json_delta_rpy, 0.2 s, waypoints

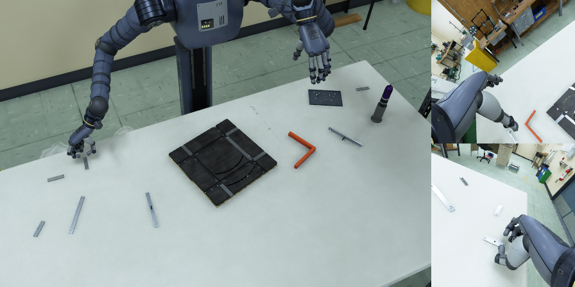R 259 -617 25, 31 -4 -95, -6 -100 2, 13, tips 17 27 106, 18 67 107, 6 44 75, -10 40 67, -21 39 60. L 601 105 504, 0 0 -100, -100 0 0, 96, tips 15 12 123, 21 -106 124, 4 -106 125, -13 -107 122, -28 -104 102. Base. Camera 1434 -554 1369, -59 25 -77, 40 92 0

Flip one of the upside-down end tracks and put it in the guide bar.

{"right": {"position": {"x": 21.2, "y": -2.4, "z": -6.5}, "rotation": {"roll": -1.6, "pitch": 0.2, "yaw": 0.0}, "thumb": {"thumb_x": -0.1, "thumb_y": 0.6, "thumb_z": -0.5}, "index": {"index_x": -0.1, "index_y": 0.2, "index_z": 0.2}, "middle": {"middle_x": -0.8, "middle_y": 0.1, "middle_z": -0.2}, "ring": {"ring_x": 0.0, "ring_y": 0.4, "ring_z": -0.2}, "little": {"little_x": 0.1, "little_y": -0.1, "little_z": 0.3}}, "left": {"position": {"x": 0.4, "y": 0.0, "z": -0.2}}}
